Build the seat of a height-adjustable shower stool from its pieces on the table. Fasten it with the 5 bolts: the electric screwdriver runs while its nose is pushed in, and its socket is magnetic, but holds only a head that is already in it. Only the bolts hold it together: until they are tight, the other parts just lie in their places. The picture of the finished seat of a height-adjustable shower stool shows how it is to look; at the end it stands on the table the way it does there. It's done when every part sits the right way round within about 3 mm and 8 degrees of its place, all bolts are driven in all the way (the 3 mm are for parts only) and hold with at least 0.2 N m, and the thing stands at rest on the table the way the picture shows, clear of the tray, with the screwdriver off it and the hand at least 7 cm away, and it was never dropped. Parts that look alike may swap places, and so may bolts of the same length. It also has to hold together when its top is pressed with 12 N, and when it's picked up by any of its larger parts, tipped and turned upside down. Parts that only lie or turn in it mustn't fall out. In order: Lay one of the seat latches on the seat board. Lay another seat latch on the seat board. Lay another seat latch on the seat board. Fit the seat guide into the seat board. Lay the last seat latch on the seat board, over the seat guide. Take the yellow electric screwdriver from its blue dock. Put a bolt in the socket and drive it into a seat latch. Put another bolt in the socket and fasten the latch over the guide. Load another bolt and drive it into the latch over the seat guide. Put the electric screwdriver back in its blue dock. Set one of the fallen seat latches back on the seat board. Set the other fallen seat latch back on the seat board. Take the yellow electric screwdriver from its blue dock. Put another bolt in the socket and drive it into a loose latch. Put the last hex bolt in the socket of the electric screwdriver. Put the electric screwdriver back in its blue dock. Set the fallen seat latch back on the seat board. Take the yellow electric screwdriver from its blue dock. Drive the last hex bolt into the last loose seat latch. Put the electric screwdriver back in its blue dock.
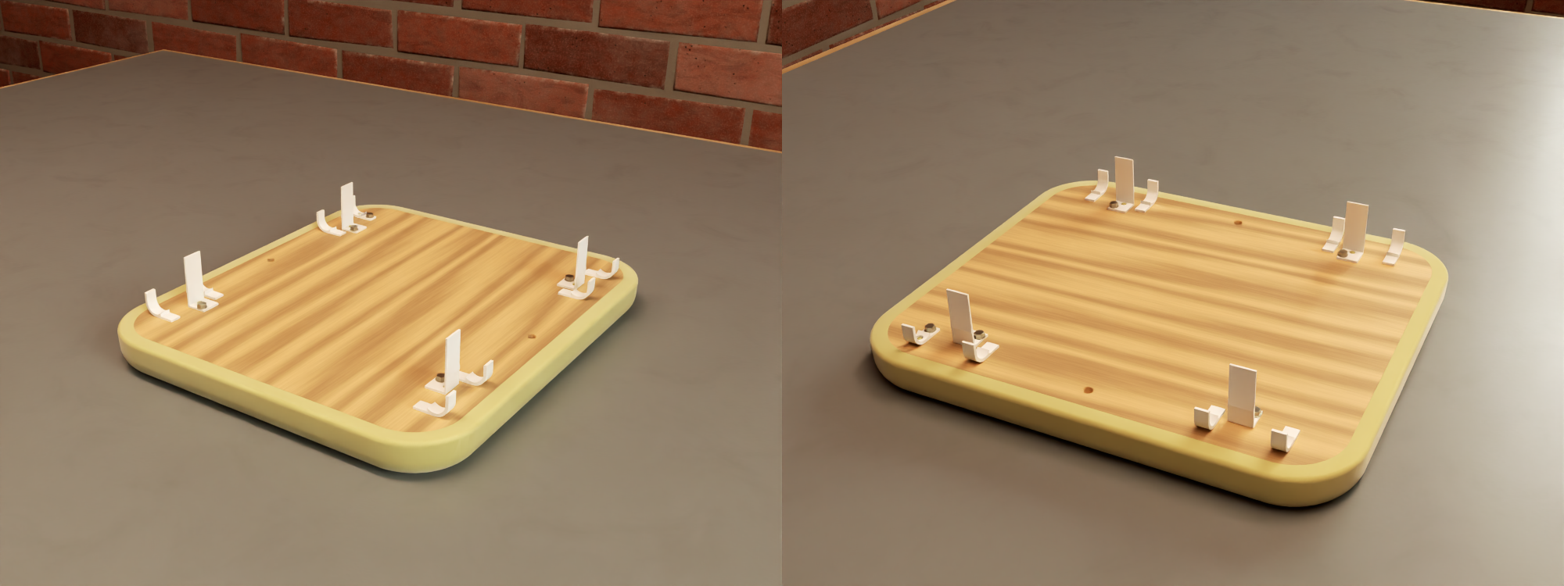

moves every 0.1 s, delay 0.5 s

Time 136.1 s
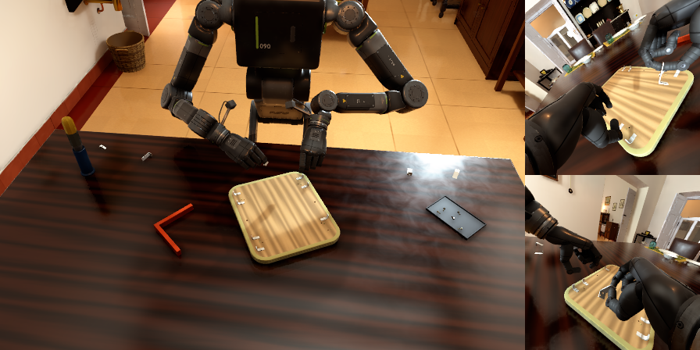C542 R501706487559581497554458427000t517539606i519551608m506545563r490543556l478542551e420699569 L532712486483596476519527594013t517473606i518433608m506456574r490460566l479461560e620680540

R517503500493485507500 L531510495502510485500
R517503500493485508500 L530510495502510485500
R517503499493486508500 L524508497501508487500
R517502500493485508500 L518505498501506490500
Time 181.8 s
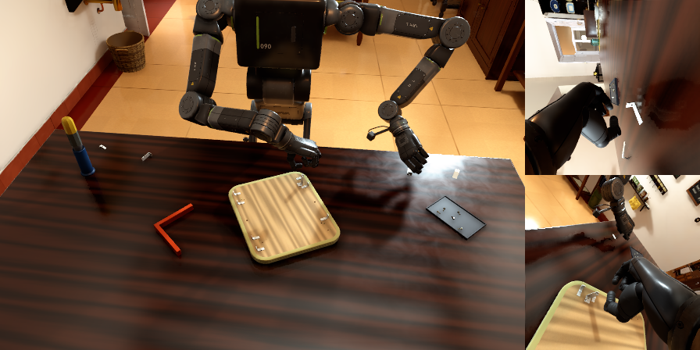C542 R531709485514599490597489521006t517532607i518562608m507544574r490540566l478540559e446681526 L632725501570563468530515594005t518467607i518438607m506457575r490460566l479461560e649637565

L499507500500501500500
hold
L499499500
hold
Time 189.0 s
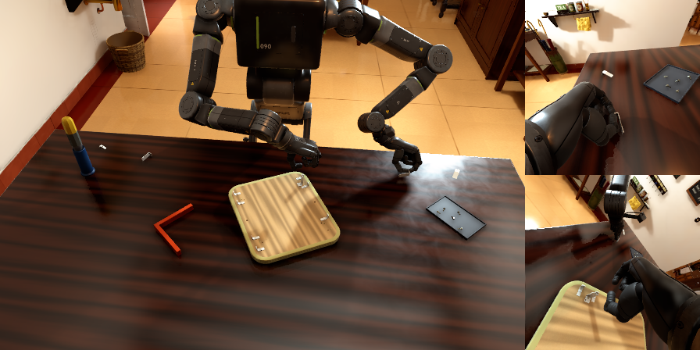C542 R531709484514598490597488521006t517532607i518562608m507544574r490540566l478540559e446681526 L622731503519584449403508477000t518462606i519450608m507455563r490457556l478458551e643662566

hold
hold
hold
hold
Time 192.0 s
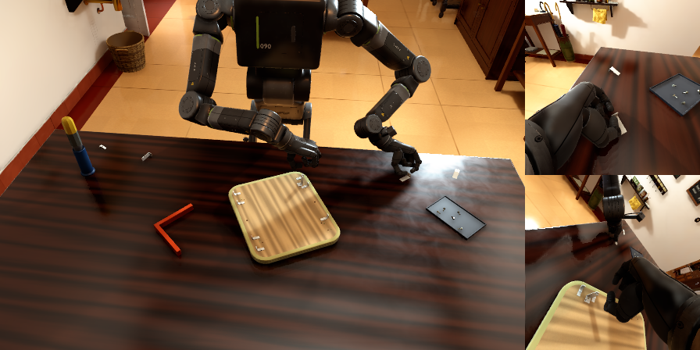C542 R531709485514598490597489521006t517532607i518562608m507544574r490540566l478540559e446681526 L622733502525579443407503463005t518469606i518440608m507456566r490458558l478460553e633678579

L497489505m500500501r500501501l500500502e499501507
Lr500501501
hold
Ll501501501
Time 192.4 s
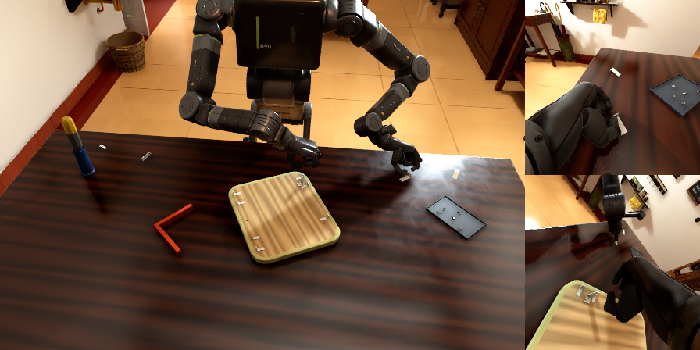C542 R532709485514599490597489521006t517532607i518562608m507544574r490540566l478540559e446682526 L622731503525579443407503463006t518468606i518438608m506456573r490459564l478460557e633679581

L499499500
hold
hold
hold
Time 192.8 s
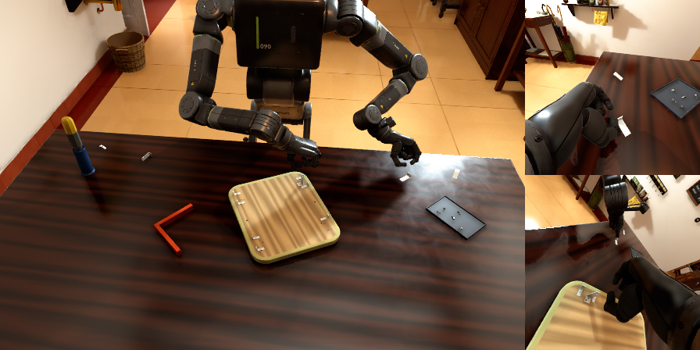C542 R531709485514598490597489521006t517532607i518562608m507544574r490540566l478540559e446682526 L621726506525579443407503463005t518468606i518438608m506456574r490460566l478460559e632679584

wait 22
L499498500
L497492499503504501500e501498503
L496486497507508503500e502497505
L494481496511511504500e502497505
L493479496512513504500
L493479495512514503500
L493480495511515503500
L492481495510516504500e517475491
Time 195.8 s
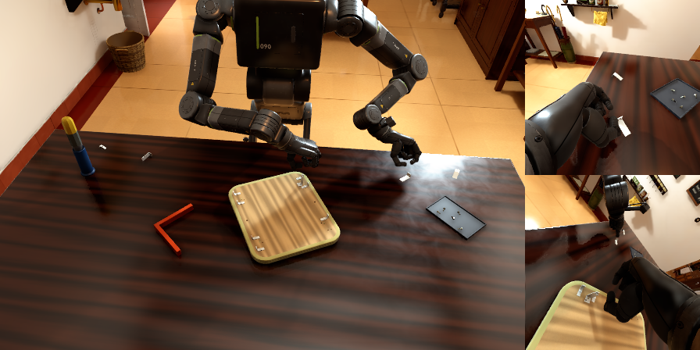C542 R531709485514599490597489521006t517532607i518562608m507544574r490540566l478540559e446682526 L621725505523580444406503465005t518468606i518438608m506456574r490460566l479461560e633679584

L492483496510516504500
L493486496510516503500
L494489496509517503500e512474497
L495492497507518502500
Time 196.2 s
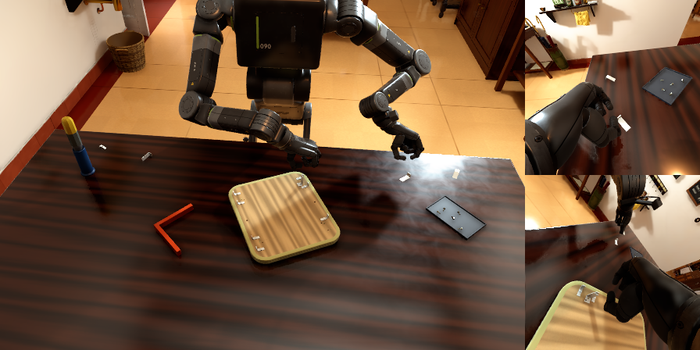C542 R531709485514598490597489521006t517532607i518562608m507544574r490540566l478540559e446681526 L618718504509589455401502483005t518468606i518438608m506456574r490460566l479461560e635675584

L496495497506518502500
L496498497506518501500
L498499497505518501500
L499499497504518500500
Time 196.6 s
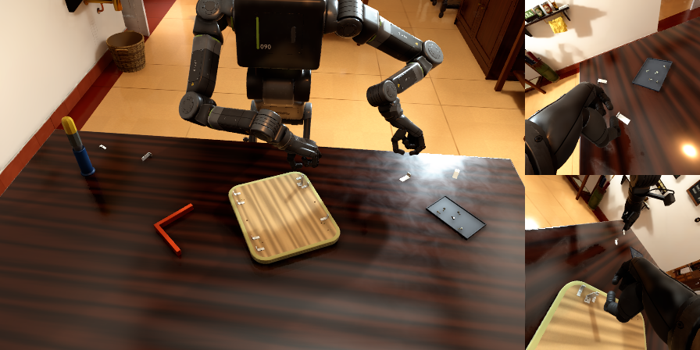C542 R532709485514599490597489521006t517532607i518562608m507544574r490540566l478540559e446682526 L615711503496595468400498506005t518468606i518438608m506456574r490460566l479461560e642666580

L500498498503518499500t500501500i500499500
L502497498502519499500
L503498499501519498500
L505500499500519497500
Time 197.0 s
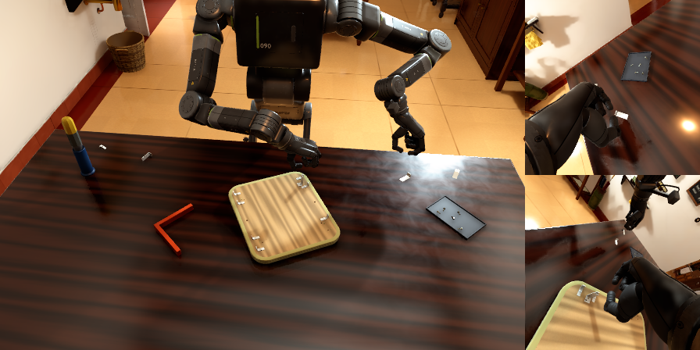C542 R531709485514599490597489521006t517532607i518562608m507544574r490540566l478540559e446681526 L613709502486597480405493531005t518468606i518438608m506456574r490460566l479461560e645656581

L506503498499518496500
L508508499498518495500e494508519
L509513499497518494500
L511518501497517492500e492510519
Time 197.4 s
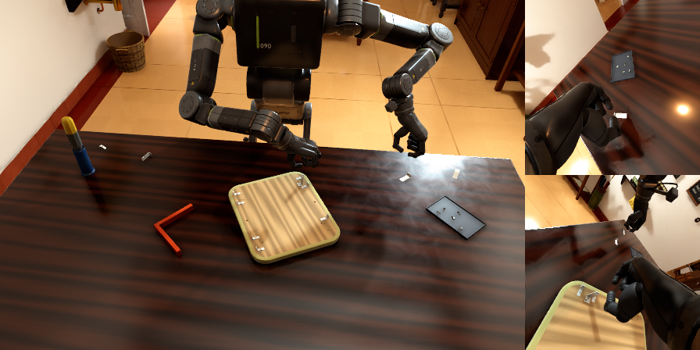C542 R531709485514598490597488521006t517532607i518562608m507544574r490540566l478540559e446681526 L614709501483598490417491556006t517468606i518438608m506456574r490460566l479461560e646653585

L514522501496516491500e490514520
L515525502496515491500
L514526503496514491500
L511521503496511492500
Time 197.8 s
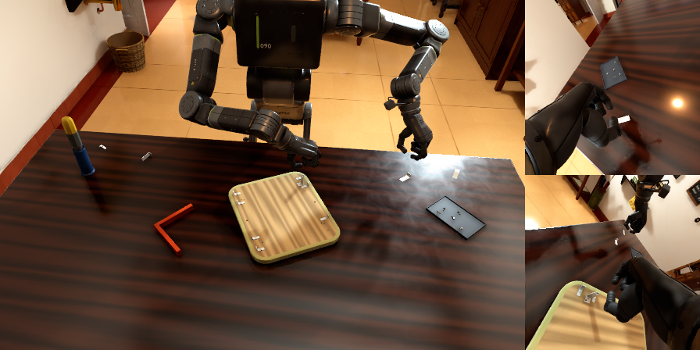C542 R531709485514598490597488521006t517532607i518562608m507544574r490540566l478540559e446681526 L617711501486599494435496576006t517469606i518438608m506456574r490460566l479461560e645654592

L507514502497507494500
L504506501
hold
L499499500500500500500
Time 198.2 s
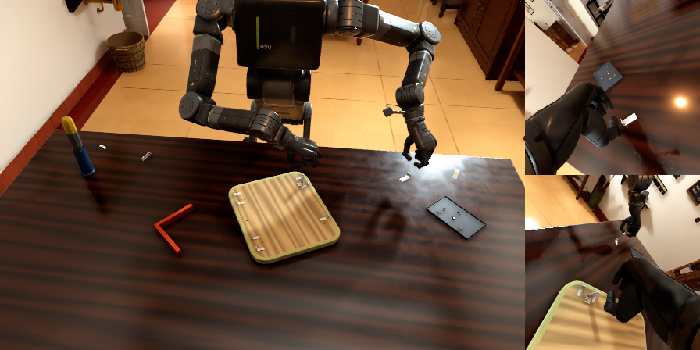C542 R531709485514599490597489521006t517532607i518562608m507544574r490540566l478540559e446682526 L623720501496600491456506589006t517469606i518438608m506456574r490460566l479461560e642658599

hold
hold
hold
hold
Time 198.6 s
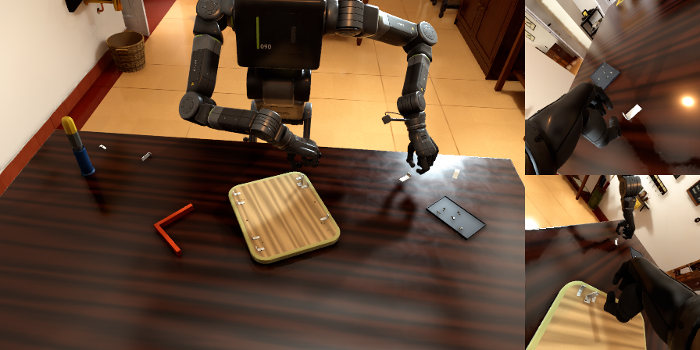C542 R532709485514598490597489521006t517532607i518562608m507544574r490540566l478540559e446682526 L627727502504599487467513594006t517469606i518438608m506456574r490460566l479461560e640659602

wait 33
Le496506503
L500499499e488518508
Le481527511
Le478531512
Le476532510
Le474532508
Le477525505
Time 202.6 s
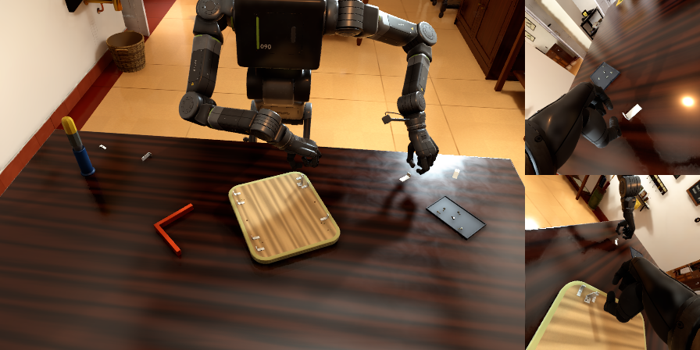C542 R531709485514598490597489521006t517532607i518562608m507544574r490540566l478540559e446682526 L627727502504599487467513594006t517469606i518438608m506456574r490460566l479461560e640660603

hold
L499500500
hold
hold
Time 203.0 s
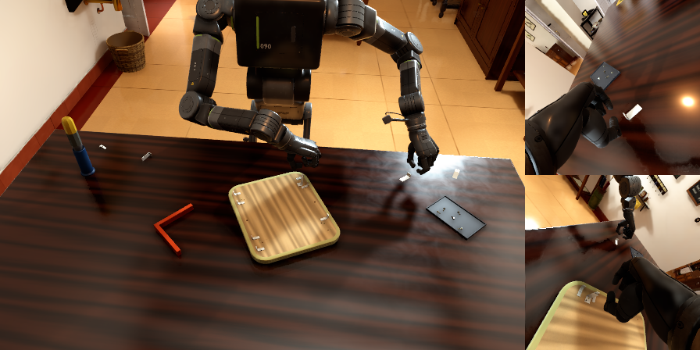C542 R531709485514599490597489521006t517532607i518562608m507544574r490540566l478540559e446682526 L628727502503599487467513594006t517469606i518438608m506456574r490460566l479461560e631672607

hold
hold
hold
hold
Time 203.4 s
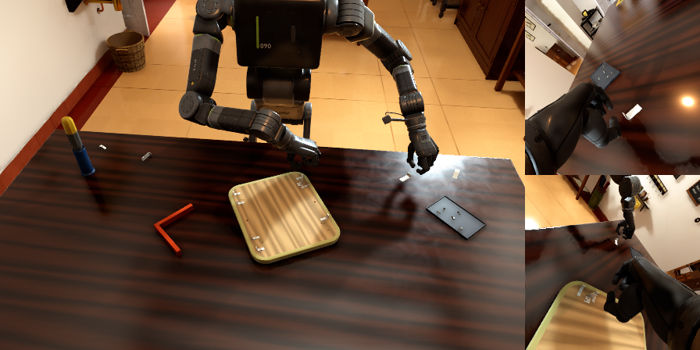C542 R531709485514598490597489521006t517532607i518562608m507544574r490540566l478540559e446681526 L627727502503599487468513594006t517469606i518438608m506456574r490460566l479461560e625679608

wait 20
L499498500
L499489499501503499500
L499476499502506498500
L500463498502509497500
L500454498503511496500
L498450498503513495500
L497451498503515495500e518474492
L497454497503516495500e511487491
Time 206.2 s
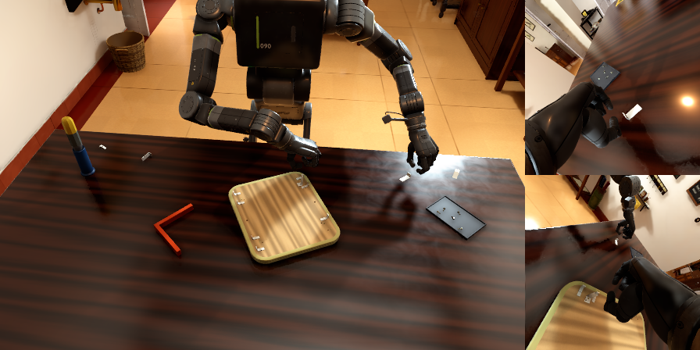C542 R531709485514598490597489521006t517532607i518562608m507544574r490540566l478540559e446681526 L627726502504599488469513594006t517469606i518438608m506456574r490460566l479461560e626678608

L497457496502517495500
L497464495500517494500e507492491
L498473496499517494500e503500492
L499482496499517494500
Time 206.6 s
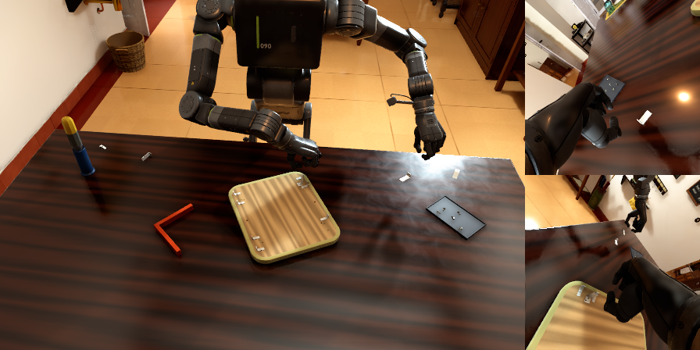C542 R532709485514598490597489521006t517532607i518562608m507544574r490540566l478540559e446681526 L628708502508599490485511598006t517469606i518438608m506456574r490460566l479461560e636665606

L500490497498517494500
L499495497496517494500
L499499498495516494500
L499499498495516494500
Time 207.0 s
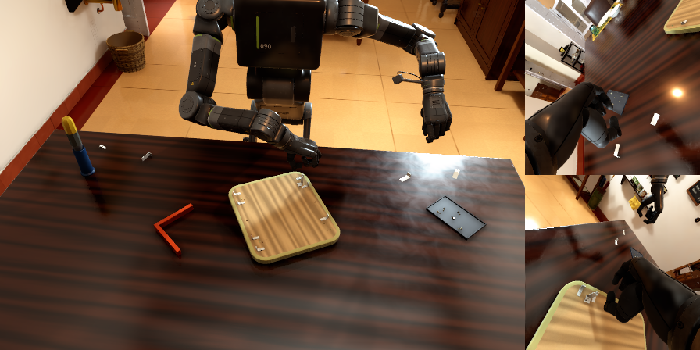C542 R531709485514598490597489521006t517532607i518562608m507544574r490540566l478540559e446682526 L627691500514599490510509599006t517469606i518437608m506456574r490460566l479461560e640660602

L499499498494516493500
L499501498493515493500
L499506499492514493500
L499513499491514492500
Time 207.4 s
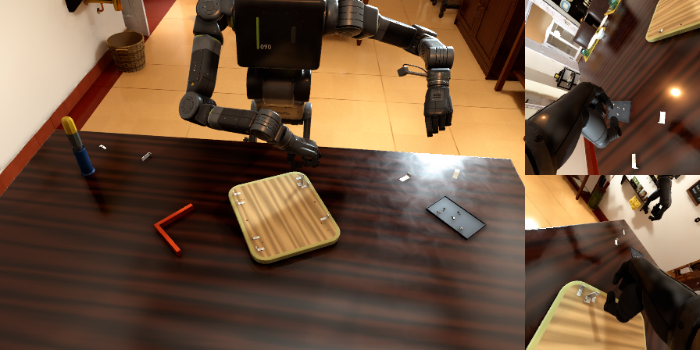C542 R532709485514598490597489521006t517532607i518562608m507544574r490540566l478540559e446682526 L627685498519597483535510593006t517469606i518437608m506456574r490460566l479461560e640660601

L499520499490514492500
L499528499490513492500
L499535498489512492500t500499500i500501500
L499541499488511491500
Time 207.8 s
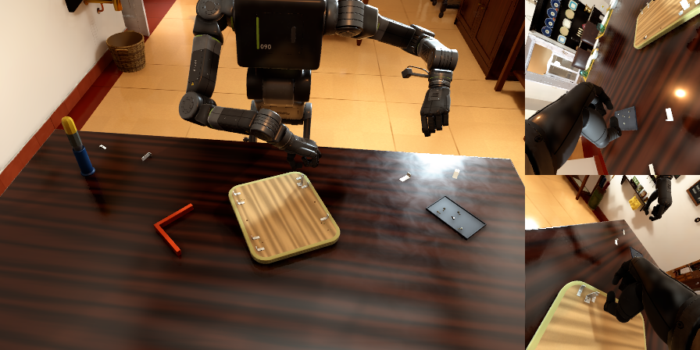C542 R531709485514598490597489521006t517532607i518562608m507544574r490540566l478540559e446682526 L628686497523592469556513581006t517469606i518438608m506456574r490460566l479461560e639661603

L499546500488510491500
L499547500489509491500
L498546500490508492500
L498537500492507493500
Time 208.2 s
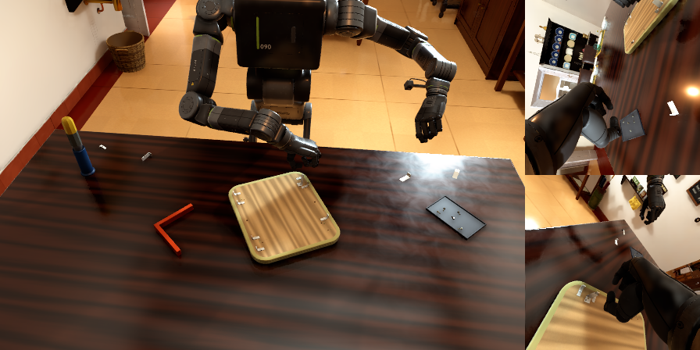C542 R531709485514598490597489521006t517532607i518562608m507544574r490540566l478540559e446682526 L628694496525584453573516567006t517469606i518437608m506456574r490460566l479461560e635665608

L498526500494505495500
L498513499497503497500
L499504499499501499500
L499500500
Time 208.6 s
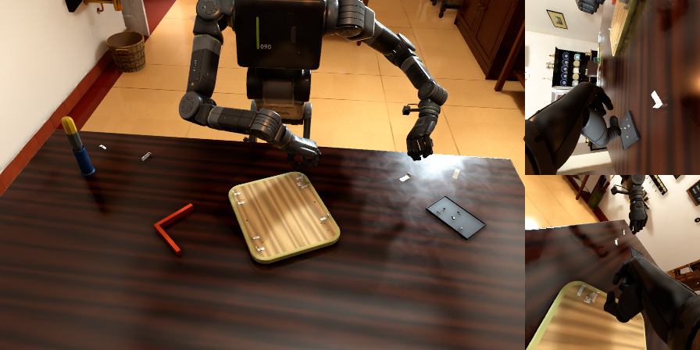C542 R531709485514598490597489521006t517532607i518562608m507544574r490540566l478540559e446682526 L628712495526572436584516552005t518468606i518438608m506456574r490460566l479461560e626675612

hold
hold
hold
hold
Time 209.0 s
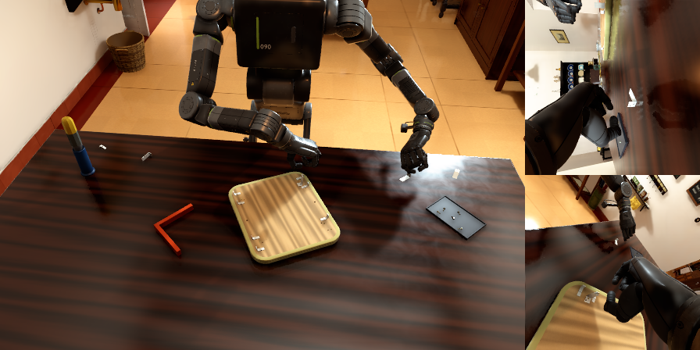C542 R531709485514598490597489521006t517532607i518562608m507544574r490540566l478540559e446682526 L627724495526564427588515545005t518468606i518438608m506456574r490460566l479461560e618684611

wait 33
L498500501
L493504508500499500500
L489508514500498500500
L490511512500498499500
L493512507
L496513503500499500500
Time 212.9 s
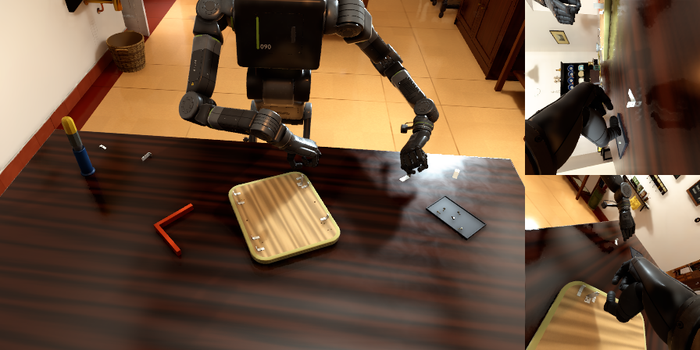C542 R531709485514598490597489521006t517532607i518562608m507544574r490540566l478540559e446682526 L627724495526564427588515544005t518468606i518438608m506456574r490460566l479461560e618684611

L499511501
L499506500
hold
hold
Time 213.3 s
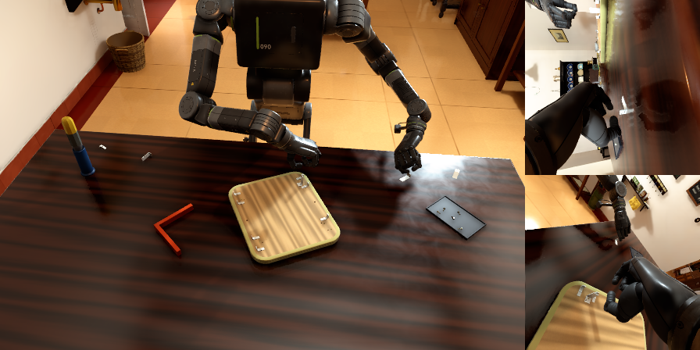C542 R531709485514598490597489521006t517532607i518562608m507544574r490540566l478540559e446682526 L624728500528563428587514546005t518468606i518438608m506456574r490460566l479461560e614685615

hold
hold
Li500501500
Lt500496500i500505500
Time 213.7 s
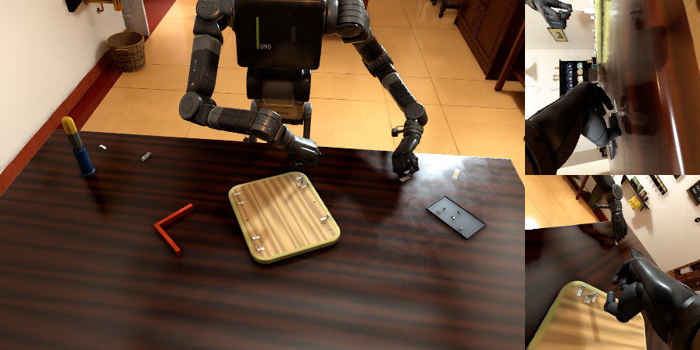C542 R532709485514599490597489521006t517532607i518562608m507544574r490540566l478540559e446682526 L623732500528563428587514547005t518468606i518438608m506456574r490460566l479461560e611687615

hold
Lt500496500i501505500
Li501505500
Li501505500
Lt500498500i500504500
Lt500498500i500503499
Lt500496500
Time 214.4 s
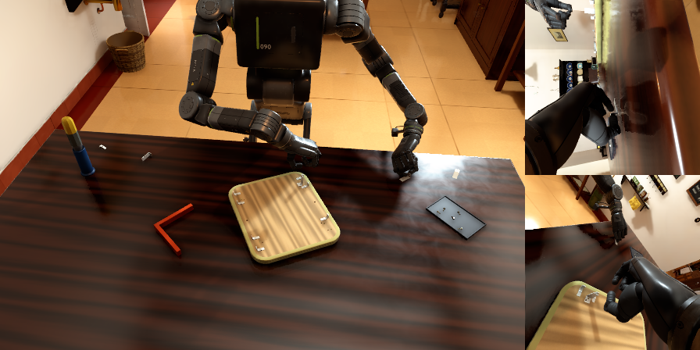C542 R532709485514598490597489521006t517532607i518562608m507544574r490540566l478540559e446682526 L623732500528563428587514547000t518464606i518443608m506456574r490460566l479461560e611687615

Lt500499498i500503498l500500499
Lt501497497i501505497m500500498r500499498l500499498
Lt501495496i502507496m500500497r500500497l501500497
Li501505497m500500497r500500497l501500497
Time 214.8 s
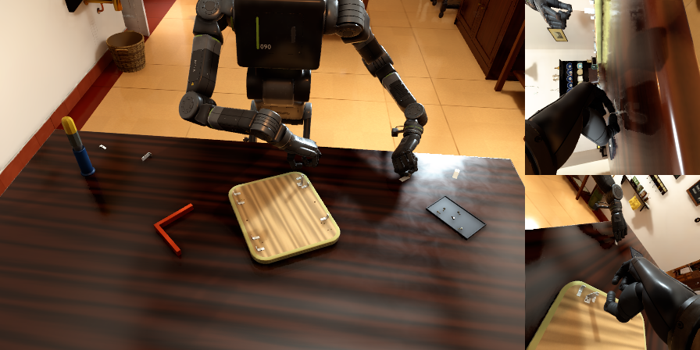C542 R531709485514598490597489521006t517532607i518562608m507544574r490540566l478540559e446682526 L623732500528563428587514547000t518462607i519448609m506456574r490460566l479461560e611687615

Li500506497m500500497r500500497
Lm500500497r500500497l500500497
Lm500500497r500500497
Lt501494497m500500497r500500497l500500498
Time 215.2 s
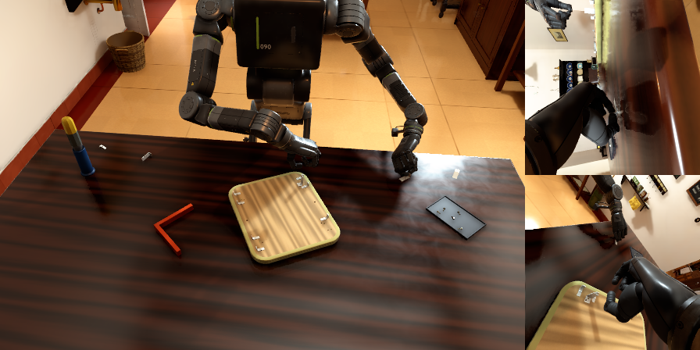C542 R531709485514598490597489521006t517532607i518562608m507544574r490540566l478540559e446682526 L623732500528563428587514547000t518462606i519449608m507456573r490460565l479461558e611687615

Lm500500497r500499497l500499498
Lm500500497
Lm500500497l500499498
Lm500499498r499499498l500499499
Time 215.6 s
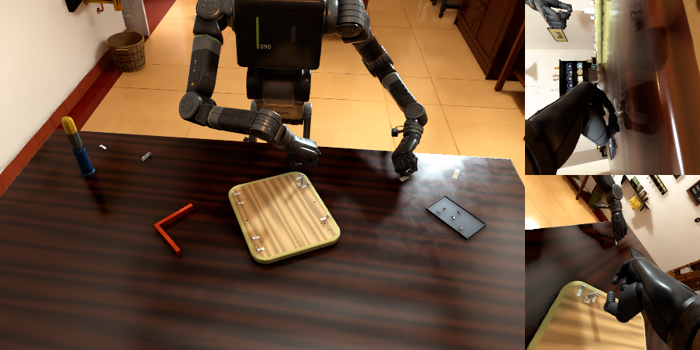C542 R531709485514598490597489521006t517532607i518562608m507544574r490540566l478540559e446682526 L623732500528563428587514547000t518462606i519449608m507456569r490460561l479461555e611687615

Lm500499498l500499499
Lr500499499l500499499
L500499499502499502500r500498499
L500498499506497505500
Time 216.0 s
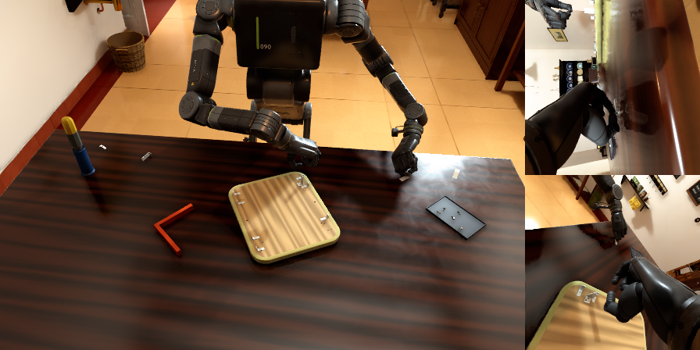C542 R531709485514598490597489521006t517532607i518562608m507544574r490540566l478540559e446682526 L623732500528563428587514547000t518462606i519449608m507456565r491459558l479460552e611687615

L499497499509495507500
L499496499512493509500e524481495
L499495499513492511500
L499495499514493511500
L499496499514493511500
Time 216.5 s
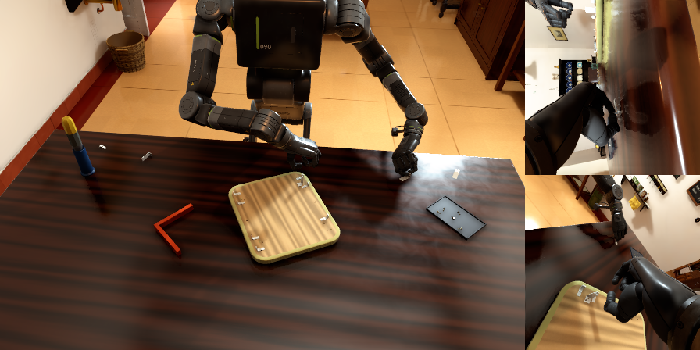C542 R531709485514598490597489521006t517532607i518562608m507544574r490540566l478540559e446682526 L624732500528566430586515548000t518462606i519449608m507455563r490457556l478458551e612687615

L500496499514492511500
L500496499514492512500
L500496499513492512500
L500496499513492511500
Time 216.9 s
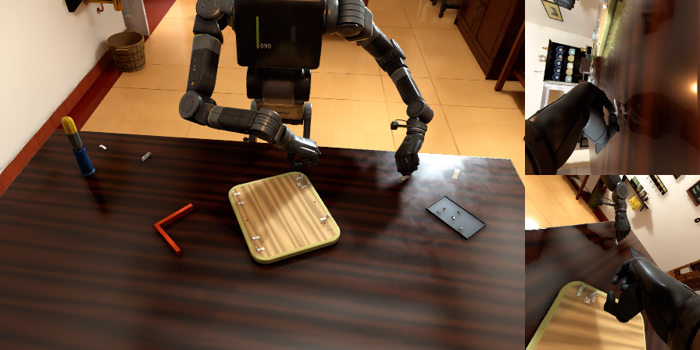C542 R532709485514598490597489521006t517532607i518562608m507544574r490540566l478540559e446681526 L624732500524580445578518559000t518462606i519449608m507455563r490457556l478458551e621680613

L500496499513493511500
L499497499513493512500
L499498499512492513500
L500500499511492514500
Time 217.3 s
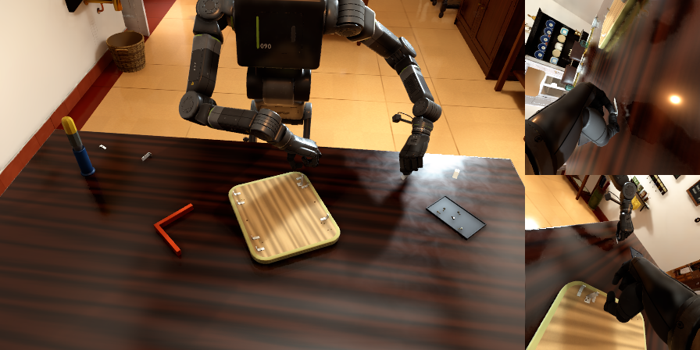C542 R532709485514598490597489521006t517532607i518562608m507544574r490540566l478540559e446681526 L624731501514593465568516571000t518462606i519449608m507455563r490457556l478458551e628676608

L500501499510493515500
L500501499509493515500i501506496
L500501500509492515500
L501501500509492515500
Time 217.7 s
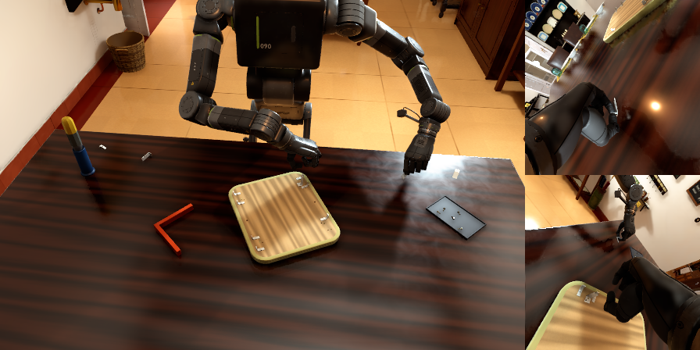C542 R532709485514598490597489521006t517532607i518562608m507544574r490540566l478540559e446681526 L623730501500599484557513581000t518462606i519449608m507455563r490457556l478458551e633673602

L501501500508493515500
L500501500509493515500
L499501500509492515500
L500501499509492514500
